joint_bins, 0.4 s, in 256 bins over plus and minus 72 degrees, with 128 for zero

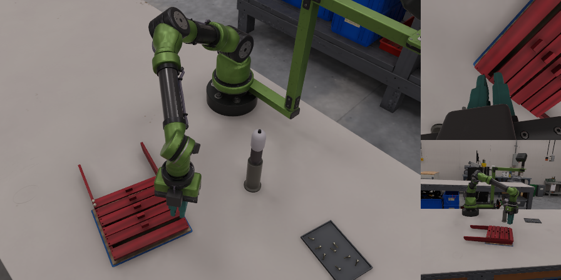R joints -4 52 51 77 -69 84 -4, 439 271 88, 4 -4 -100, 62 -78 5, 11. Camera 744 731 910, -45 -51 -73, -75 67 0

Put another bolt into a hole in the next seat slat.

105 127 124 129 123 130 178 29
